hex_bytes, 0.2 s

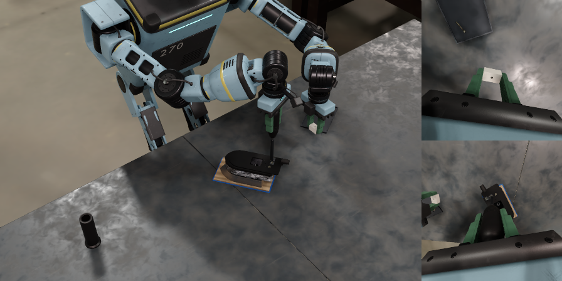R 139 1162 1286, 1 100 -1, -57 0 -82, 35. L 294 1316 1438, 0 100 0, 57 0 -82, 34. Base. Camera 2164, -3 69 72, 100 4 0

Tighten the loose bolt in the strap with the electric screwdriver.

8067EE82C800800800FFF800800800800800800BF4800800800
